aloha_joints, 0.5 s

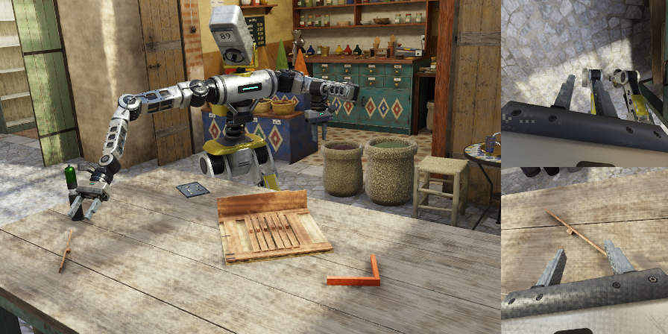R joints 46 89 -84 63 -150 19 92, 361 -806 78, 47 -67 -57, -82 -57 0, 64. L joints 66 56 -65 131 83 -102 -120, 332 198 152, 1 0 -100, -19 -98 0, 32. Torso joints 372. Base. Camera 1932 -1020 677, -84 46 -30, 50 87 -6
[1.155, 0.977, -1.127, 2.280, 1.450, -1.783, -2.096, 0.29, 0.801, 1.560, -1.465, 1.096, -2.610, 0.326, 1.602, 0.58, 0.372, 0.000, 0.000, 0.000]

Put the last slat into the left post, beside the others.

[1.155, 0.976, -1.127, 2.280, 1.450, -1.784, -2.096, 0.29, 0.782, 1.536, -1.474, 1.068, -2.660, 0.310, 1.668, 0.58, 0.372, 0.000, 0.000, 0.000]
